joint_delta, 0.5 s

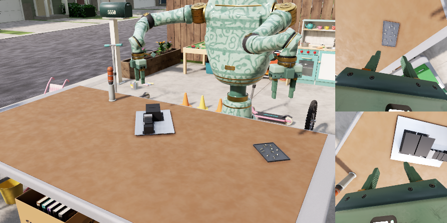R joints 78 69 -90 98 109 -89 85, 434 -407 191, -1 2 -100, 50 87 2, 68. L joints 72 -16 62 75 -16 -130 34, 540 377 263, 1 -1 -100, -60 80 -1, 56. Torso joints 399. Base. Camera 1736 634 662, -77 -51 -37, -54 84 -3

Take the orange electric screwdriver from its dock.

R520611551399619428303500
